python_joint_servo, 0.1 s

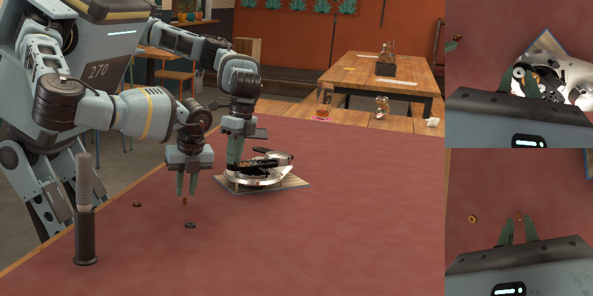R joints 87 49 -78 99 83 -81 -77, 468 -235 44, -12 17 -98, 82 58 0, 22. L joints 104 -3 -91 58 87 -82 -137, 540 -65 90, -7 -8 -99, 30 95 -9, 25. Torso joints 426. Base. Camera 907 -1388 532, -28 92 -29, 95 31 6
right.servo_j([1.516, 0.853, -1.369, 1.731, 1.441, -1.408, -1.352])
right.gripper.move(0.022)
left.servo_j([1.809, -0.053, -1.594, 1.011, 1.513, -1.426, -2.384])
left.gripper.move(0.025)
torso.move(0.426)
base.move(0.000, 0.000, 0.000)

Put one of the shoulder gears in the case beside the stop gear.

left.servo_j([1.806, -0.054, -1.595, 1.009, 1.511, -1.423, -2.385])
left.gripper.move(0.015)
